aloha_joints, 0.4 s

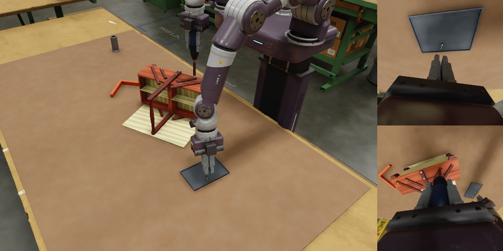R joints -20 4 26 127 0 22 0, 305 -101 312, 0 0 -100, -33 94 0, 34. L joints -1 63 30 68 -43 19 111, 501 236 63, 8 23 -97, -93 36 0, 7. Torso joints 832. Base. Camera 944 729 802, -45 -62 -64, -80 59 0
[-0.009, 1.097, 0.523, 1.186, -0.758, 0.338, 1.939, 0.08, -0.345, 0.075, 0.451, 2.220, 0.001, 0.392, 0.003, 0.36, 0.832, 0.000, 0.000, 0.000]

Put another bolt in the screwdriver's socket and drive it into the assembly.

[-0.009, 1.098, 0.521, 1.185, -0.756, 0.338, 1.937, 0.09, -0.344, 0.090, 0.464, 2.216, 0.003, 0.370, 0.001, 0.00, 0.832, 0.000, 0.000, 0.000]
